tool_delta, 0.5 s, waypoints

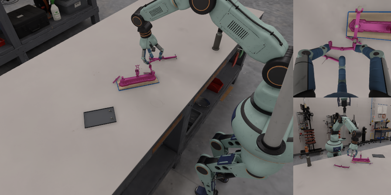R 29 741 1008, 23 97 3, -95 22 20, 45, tips 0 -41 147, 34 22 146, -8 5 140. Base. Camera 836, 0 73 69, 100 1 0

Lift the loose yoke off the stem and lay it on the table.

R500500501499500499485t499518496i483478492m501500499 B500500500
